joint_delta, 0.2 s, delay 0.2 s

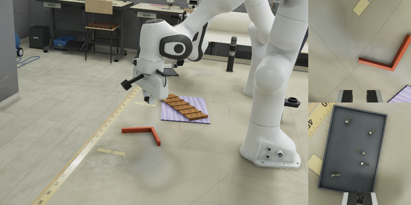R joints 33 32 -39 146 7 -7 47, 547 -480 61, 26 -34 -91, -79 -61 0, 6. L joints 12 -8 -27 149 -6 38 32, 481 470 200, 0 0 -100, 68 -74 0, 17. Camera 202 1715 701, 19 -91 -37, -97 -23 7

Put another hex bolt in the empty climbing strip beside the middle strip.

R513414559486523674503494 L500500501500498500502500
